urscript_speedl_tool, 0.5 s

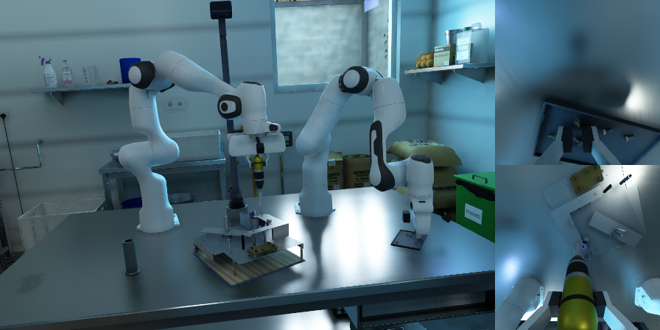R 22 257 1275, 2 100 -2, -99 1 -10, 34. L 592 552 1256, 0 100 1, -28 1 -96, 11. Camera 572, -1 20 98, 100 6 0

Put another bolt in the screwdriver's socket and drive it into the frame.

speedl(in_tool([0.000, 0.000, 0.000, 0.00, 0.00, 0.00]), a=5) # right
rq_move(177) # right
speedl(in_tool([-0.002, 0.000, 0.000, 0.00, 0.00, -0.04]), a=5) # left
rq_move(219) # left
